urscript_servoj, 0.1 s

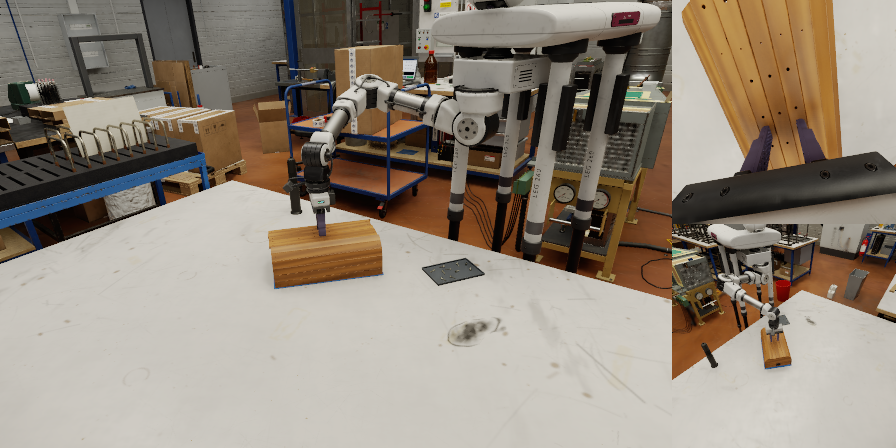R joints 73 105 -105 110 -81 71 58, 680 -160 125, 0 0 -100, -40 -92 0, 35. Torso joints 660. Base. Camera 1220 817 661, -47 -77 -42, -84 54 -5
servoj([1.2654, 1.8258, -1.8409, 1.9222, -1.4112, 1.2325, 1.0102])
rq_move(174)
set_torso([0.660])
set_base([0.000, 0.000, 0.0000])

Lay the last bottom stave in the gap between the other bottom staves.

rq_move(172)
